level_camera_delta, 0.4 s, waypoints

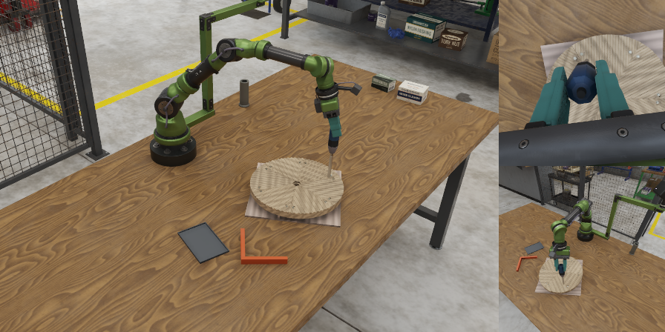R 286 839 1424, 30 95 -3, -11 1 -99, 31. Camera 1079, 1 57 82, 100 -2 0

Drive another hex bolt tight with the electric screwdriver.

R500500504500499500469
